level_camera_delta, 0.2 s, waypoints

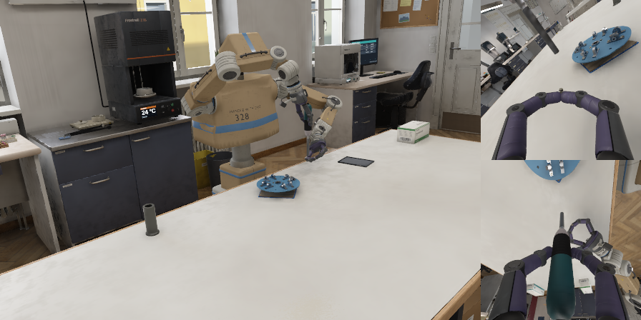R 260 373 1616, 34 93 12, -33 0 94, 24, tips 0 -20 145, 0 21 145. L 302 558 1672, -23 26 -94, -78 52 34, 0, tips 0 7 130, 0 -6 130. Base. Camera 643, -2 31 95, 100 7 0

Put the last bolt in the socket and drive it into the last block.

R500500500500500500485t500527487i500460478 L487498489495494523500t500498499i500504497 B500500500
